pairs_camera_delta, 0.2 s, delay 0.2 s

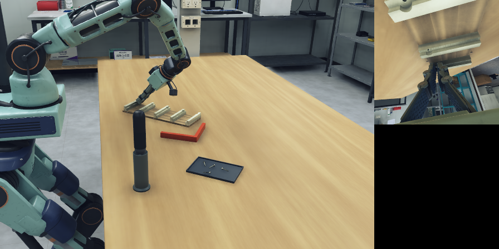R -191 -108 1580, -60 51 62, -48 39 -78, 5. Base. Camera 1330, 2 -92 -40

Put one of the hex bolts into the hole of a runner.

position x=+0 y=+2 z=+1 grip=-5 | base forward=+0 left=+0 turn_left=+0.0
